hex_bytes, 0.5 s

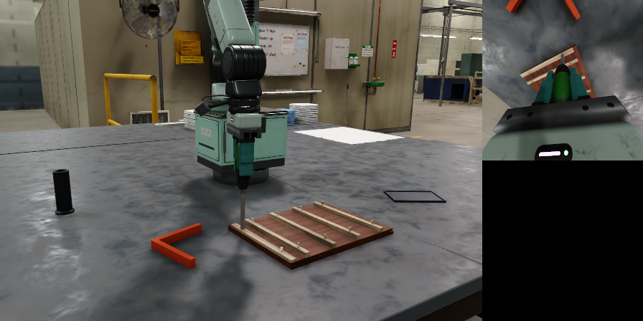R 5 209 837, 0 100 1, -30 -1 95, 29. Camera 371, 0 22 97, 100 0 0

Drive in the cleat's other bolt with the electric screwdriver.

8007F97997FC80B7CBFF2
